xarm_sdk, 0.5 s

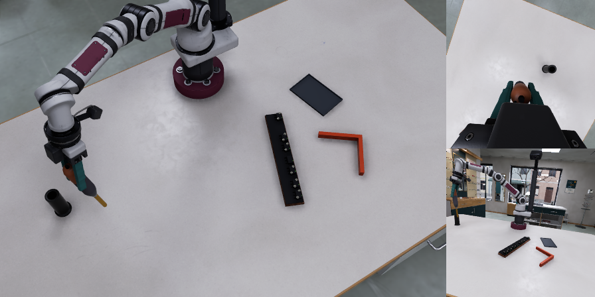R 326 -476 285, 13 -19 -97, -95 -31 -7, 32. Camera 888 -409 1184, -44 25 -86, 50 86 -1
arm.set_servo_cartesian([326.4, -476.5, 285.2, -175.8, -12.7, -73.0])
arm.set_gripper_position(338)

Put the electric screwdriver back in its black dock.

arm.set_servo_cartesian([249.3, -549.7, 290.2, -178.9, -17.3, -70.6])
arm.set_gripper_position(2)
